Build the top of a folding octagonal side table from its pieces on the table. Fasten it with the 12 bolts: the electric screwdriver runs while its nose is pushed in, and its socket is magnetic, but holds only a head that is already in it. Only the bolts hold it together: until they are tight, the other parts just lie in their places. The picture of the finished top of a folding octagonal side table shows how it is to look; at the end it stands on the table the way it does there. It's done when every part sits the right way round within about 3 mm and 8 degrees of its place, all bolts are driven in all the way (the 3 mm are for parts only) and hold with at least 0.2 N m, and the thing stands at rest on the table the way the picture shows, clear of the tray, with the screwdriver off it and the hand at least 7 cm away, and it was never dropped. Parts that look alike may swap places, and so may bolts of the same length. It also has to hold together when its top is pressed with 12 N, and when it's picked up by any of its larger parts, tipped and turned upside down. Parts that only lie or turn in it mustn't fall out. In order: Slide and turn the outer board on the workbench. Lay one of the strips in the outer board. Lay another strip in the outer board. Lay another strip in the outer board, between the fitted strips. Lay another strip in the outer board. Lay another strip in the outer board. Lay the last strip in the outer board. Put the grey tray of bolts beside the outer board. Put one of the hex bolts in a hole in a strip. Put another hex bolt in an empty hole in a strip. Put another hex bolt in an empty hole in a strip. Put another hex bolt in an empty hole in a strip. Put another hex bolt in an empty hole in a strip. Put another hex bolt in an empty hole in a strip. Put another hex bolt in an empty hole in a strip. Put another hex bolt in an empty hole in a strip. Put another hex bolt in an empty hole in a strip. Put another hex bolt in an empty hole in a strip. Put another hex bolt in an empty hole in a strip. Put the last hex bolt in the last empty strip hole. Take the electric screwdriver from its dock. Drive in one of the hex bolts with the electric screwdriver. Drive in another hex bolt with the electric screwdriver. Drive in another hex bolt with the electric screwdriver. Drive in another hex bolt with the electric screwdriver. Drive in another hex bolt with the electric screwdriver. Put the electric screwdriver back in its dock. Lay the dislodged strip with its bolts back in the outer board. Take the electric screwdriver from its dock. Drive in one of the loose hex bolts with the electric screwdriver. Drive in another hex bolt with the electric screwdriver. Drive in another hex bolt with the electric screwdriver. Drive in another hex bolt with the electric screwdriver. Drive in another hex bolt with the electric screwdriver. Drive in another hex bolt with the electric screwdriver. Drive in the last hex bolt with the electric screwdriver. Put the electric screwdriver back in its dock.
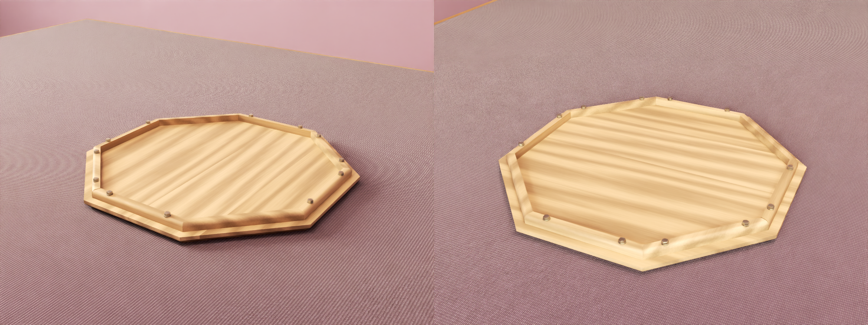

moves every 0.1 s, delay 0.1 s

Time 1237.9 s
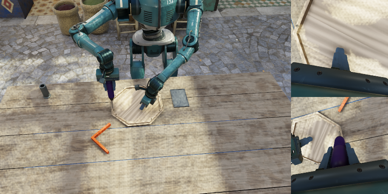C548 R453715464500600500400500490033e408670522 L495762463462593500539516591000e563682515

R496492538
R495494537
R497497527
R498499517
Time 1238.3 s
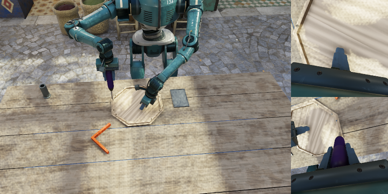C548 R452713477500600500400500490033e400669531 L495762463462593500539516591000e563682515

R499499508
hold
hold
hold
hold
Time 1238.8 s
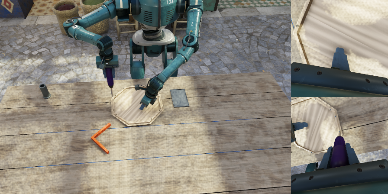C548 R451713479500600500400500490033e399668532 L495762463462593500539516591000e563682515

hold
hold
hold
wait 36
R500502499
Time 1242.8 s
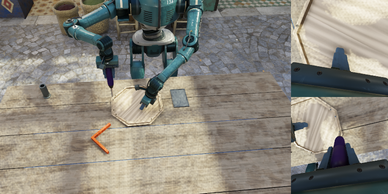C548 R451713479500600500400500490033e399668532 L495762463462593500539516591000e563682515

R500507499
R500511499
R500513499
R500512499
